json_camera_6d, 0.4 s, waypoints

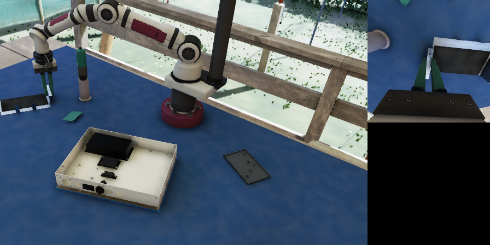R -543 -122 1339, -10 81 58, -88 19 -42, 10. Camera 768, 9 -81 -58
{"arm": {"position": [-0.543, -0.122, 1.339], "rotation": [0.456, 0.554, -0.696, -0.884, 0.194, -0.425], "gripper": 0.010}}

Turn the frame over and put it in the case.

{"arm": {"position": [-0.550, -0.128, 1.347], "rotation": [0.588, 0.520, -0.620, -0.803, 0.287, -0.522], "gripper": 0.000}}
